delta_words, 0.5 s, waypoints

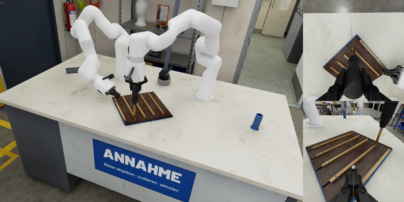R -170 745 1259, 84 44 -32, -36 0 -93, 2. L -43 591 1095, 1 100 -1, -93 1 36, 35. Camera 805, 4 52 85, 100 -7 0

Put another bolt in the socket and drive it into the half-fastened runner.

R right 25 down 6 near 7 tipaway 4 tipleft 12 close 2 L right 1 down 4 away 1 tipaway 0 close 35
